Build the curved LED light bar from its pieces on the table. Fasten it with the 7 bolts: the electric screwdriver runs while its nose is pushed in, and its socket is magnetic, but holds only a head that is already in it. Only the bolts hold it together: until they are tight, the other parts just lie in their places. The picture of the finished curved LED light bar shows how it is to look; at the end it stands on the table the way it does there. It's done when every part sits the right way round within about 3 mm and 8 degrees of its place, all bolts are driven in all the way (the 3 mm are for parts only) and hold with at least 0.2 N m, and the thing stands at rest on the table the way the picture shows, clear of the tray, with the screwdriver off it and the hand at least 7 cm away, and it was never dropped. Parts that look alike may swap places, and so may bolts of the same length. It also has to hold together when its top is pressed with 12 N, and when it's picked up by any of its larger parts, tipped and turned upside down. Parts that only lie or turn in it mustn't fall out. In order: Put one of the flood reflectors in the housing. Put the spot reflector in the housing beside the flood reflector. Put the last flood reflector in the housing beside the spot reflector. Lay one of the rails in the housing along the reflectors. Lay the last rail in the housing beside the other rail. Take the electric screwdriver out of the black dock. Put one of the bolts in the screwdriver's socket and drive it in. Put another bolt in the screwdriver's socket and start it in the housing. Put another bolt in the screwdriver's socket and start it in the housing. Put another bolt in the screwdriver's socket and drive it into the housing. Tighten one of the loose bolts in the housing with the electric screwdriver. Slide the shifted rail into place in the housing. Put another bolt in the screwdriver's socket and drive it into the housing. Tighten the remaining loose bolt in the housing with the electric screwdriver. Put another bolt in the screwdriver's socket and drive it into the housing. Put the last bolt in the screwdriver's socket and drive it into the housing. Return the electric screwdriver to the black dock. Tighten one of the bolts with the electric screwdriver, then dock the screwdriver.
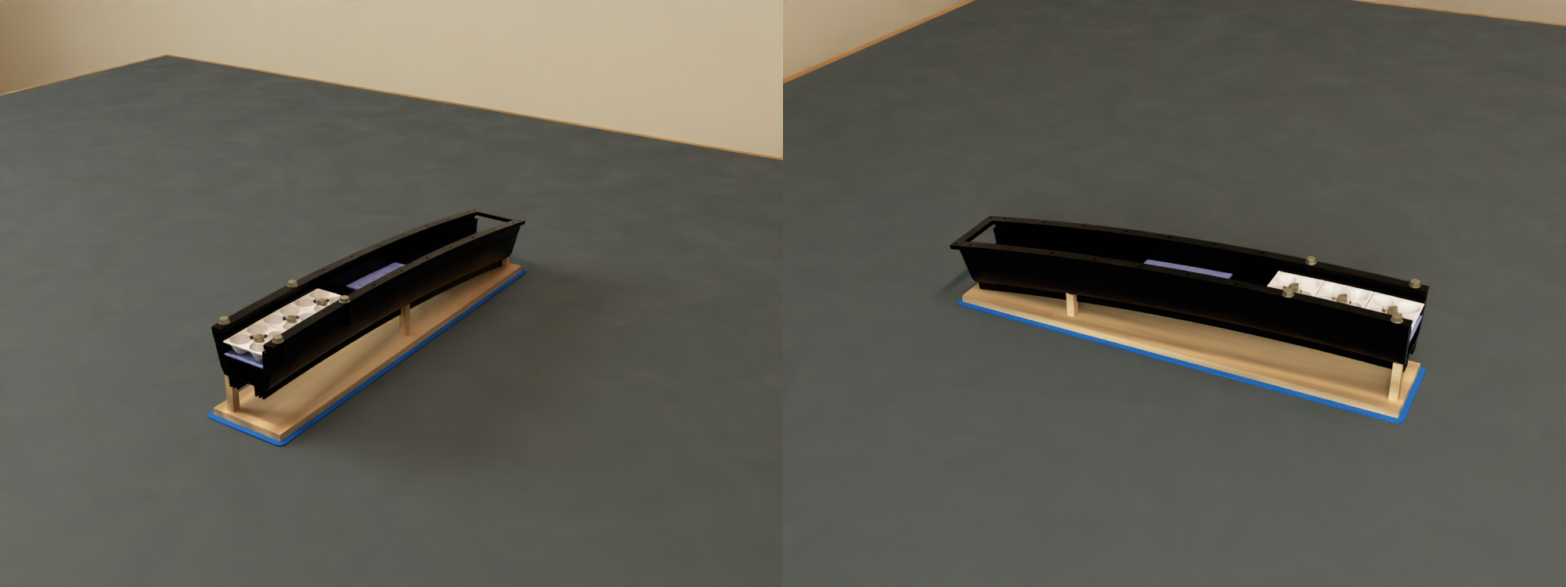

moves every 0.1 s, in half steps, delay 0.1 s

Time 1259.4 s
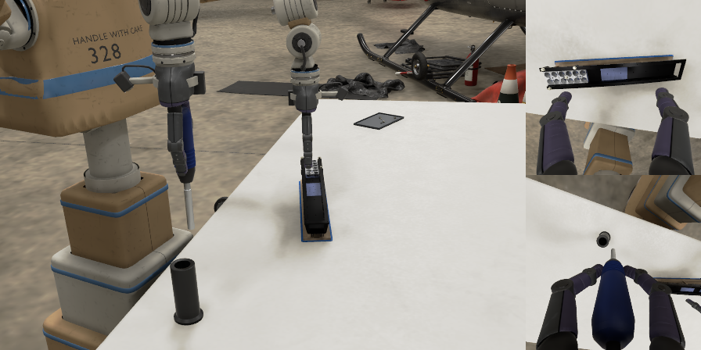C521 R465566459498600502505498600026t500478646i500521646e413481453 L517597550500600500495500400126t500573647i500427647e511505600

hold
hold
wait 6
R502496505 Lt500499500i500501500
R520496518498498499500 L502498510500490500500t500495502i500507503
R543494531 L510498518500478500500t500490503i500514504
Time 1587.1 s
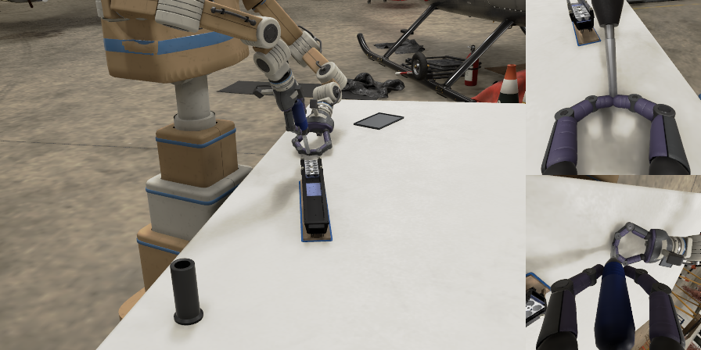C521 R518603620528585544532449580026t500479645i500521646e454519563 L523629632469550419407500536000t500507629i500494630e528574739

Lt500499500i500506495
hold
Li500507495
Lt500498500
Li500508495
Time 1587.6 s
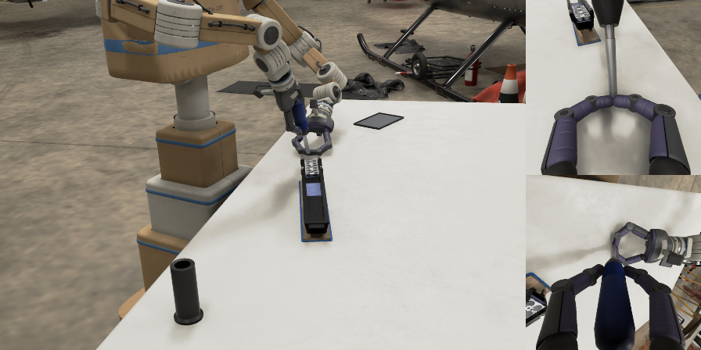C521 R518603620528585544532449580026t500479645i500521646e452527562 L523629632469550419407500536000t500507629i500494630e528575739

hold
Li500507495
hold
hold
hold
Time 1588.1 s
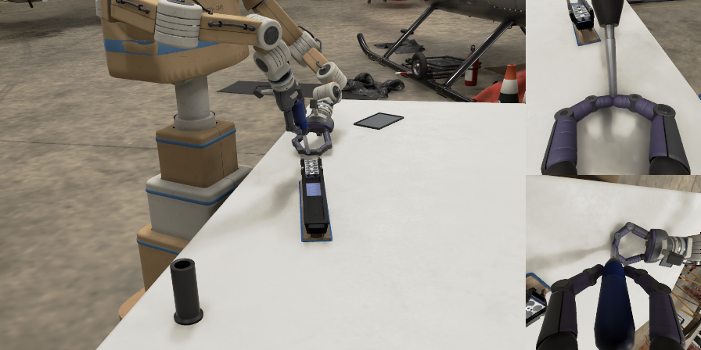C521 R518603620528585544532449580026t500479645i500521646e452527562 L523629632469550419407500536000t500507629i500494630e528575739

Lt500499500
Lt500498500
Li500508494
hold
hold
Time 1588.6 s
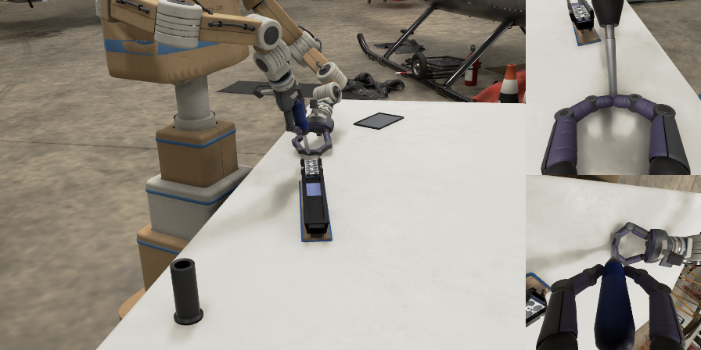C521 R518603620528585544532449580026t500479645i500521646e452527562 L523629632469550419407500536000t500507629i500494630e528575739

hold
Li500509494
Li500508494
hold
hold
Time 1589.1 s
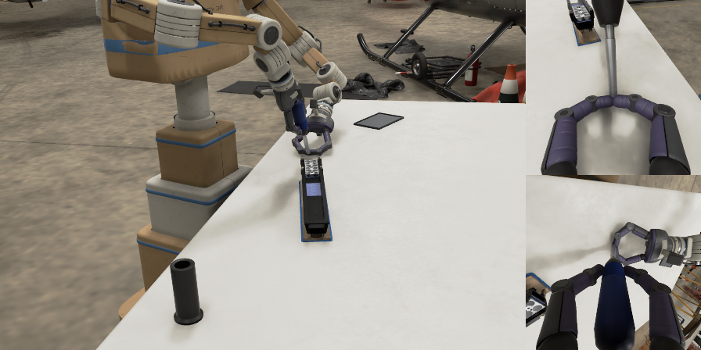C521 R518603620528585544532449580026t500479645i500521646e452527562 L523629632469550419407500536000t500507629i500494630e528575739

hold
hold
Li500509494
hold
hold
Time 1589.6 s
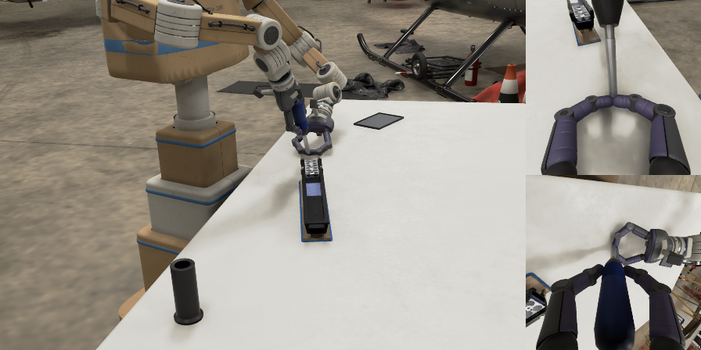C521 R518603620528585544532449580026t500479645i500521646e452527562 L523629632469550419407500536000t500507629i500494630e528575739

hold
hold
hold
hold
Li500508494
